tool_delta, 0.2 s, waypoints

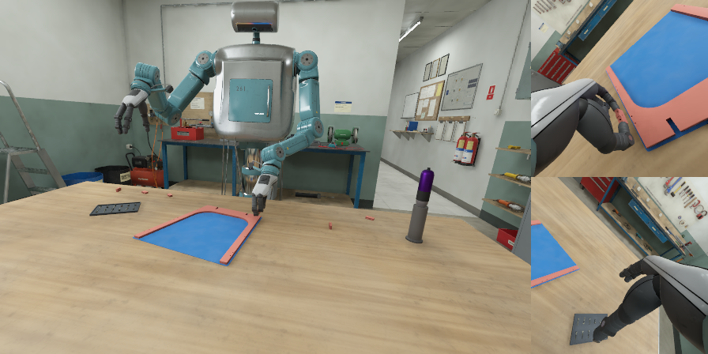R -442 57 842, 0 100 0, -18 0 -98, 96, tips 15 -12 123, 21 106 124, 4 106 125. L -8 320 766, 0 100 -1, 25 1 97, 14, tips 17 -27 106, 18 -67 108, 6 -45 63. Base. Camera 353, 1 24 97, 100 -4 0

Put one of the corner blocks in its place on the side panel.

L504501508501502501486t500494498i501506498m500501501 B500500500
